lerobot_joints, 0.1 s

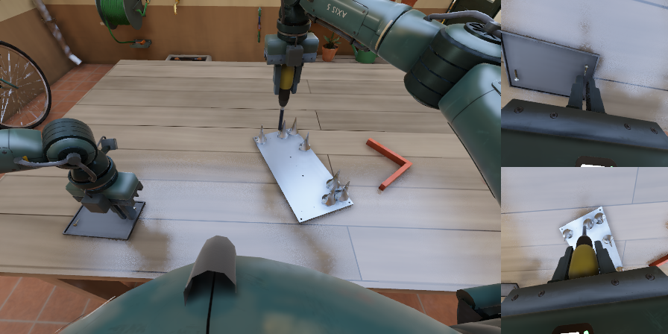R joints 94 18 -83 49 -93 98 32, 617 -166 173, 2 0 -100, -1 -100 0, 35. L joints 97 56 -113 119 -95 73 51, 387 231 27, 0 1 -100, -21 -98 -1, 7. Torso joints 298. Base. Camera 107 -10 463, 66 -8 -75, -13 -99 0
{"right_j1.pos": 93.9, "right_j2.pos": 17.6, "right_j3.pos": -82.6, "right_j4.pos": 49.3, "right_j5.pos": -93.4, "right_j6.pos": 98.2, "right_j7.pos": 31.8, "right_grip.pos": 31, "left_j1.pos": 96.8, "left_j2.pos": 55.8, "left_j3.pos": -113.4, "left_j4.pos": 118.6, "left_j5.pos": -95.2, "left_j6.pos": 72.8, "left_j7.pos": 50.7, "left_grip.pos": 7, "t1.pos": 297.5, "forward.pos": 0.0, "left.pos": 0.0, "turn_left.pos": 0.0}

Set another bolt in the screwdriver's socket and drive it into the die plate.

{"right_j1.pos": 93.6, "right_j2.pos": 17.7, "right_j3.pos": -82.7, "right_j4.pos": 49.5, "right_j5.pos": -93.5, "right_j6.pos": 97.9, "right_j7.pos": 31.9, "right_grip.pos": 1, "left_j1.pos": 96.8, "left_j2.pos": 55.8, "left_j3.pos": -113.4, "left_j4.pos": 118.7, "left_j5.pos": -95.2, "left_j6.pos": 72.8, "left_j7.pos": 50.7, "left_grip.pos": 8, "t1.pos": 297.6, "forward.pos": 0.0, "left.pos": -0.1, "turn_left.pos": 0.0}
